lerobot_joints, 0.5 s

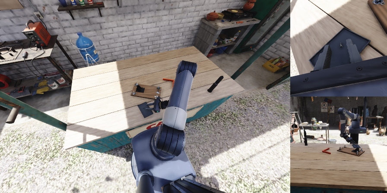R joints 38 79 100 78 63 2, 413 -25 806, 40 79 -45, 89 -45 0, 36. Torso joints 590. Base. Camera 9 130 1604, 54 -18 -82, -31 -95 0
{"j1.pos": 37.6, "j2.pos": 78.7, "j3.pos": 99.9, "j4.pos": 78.5, "j5.pos": 62.8, "j6.pos": 1.6, "grip.pos": 33, "t1.pos": 589.8, "forward.pos": 0.0, "left.pos": 0.0, "turn_left.pos": 0.0}

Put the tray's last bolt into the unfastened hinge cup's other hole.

{"j1.pos": 36.4, "j2.pos": 79.4, "j3.pos": 99.4, "j4.pos": 79.8, "j5.pos": 62.7, "j6.pos": 1.4, "grip.pos": 12, "t1.pos": 589.8, "forward.pos": 0.0, "left.pos": 0.2, "turn_left.pos": 0.0}
